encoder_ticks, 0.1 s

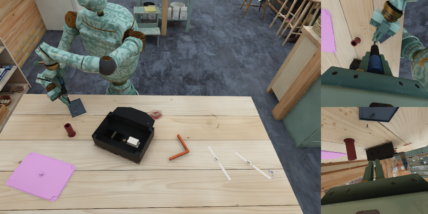R joints 34 22 -34 96 102 -78 148, 478 -12 134, 7 87 -50, -100 8 0, 7. L joints 104 11 -85 86 137 -119 35, 479 3 306, -1 -1 -100, -99 -16 1, 27. Torso joints 319. Base. Camera 946 849 1083, -59 -28 -76, -48 88 4
2435,2295,1664,3140,3208,1159,3734,7,3235,2173,1084,3023,3604,689,2443,27,319,0,0,2048

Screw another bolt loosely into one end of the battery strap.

2434,2295,1664,3141,3208,1159,3733,17,3240,2173,1084,3021,3609,687,2443,0,319,0,0,2048
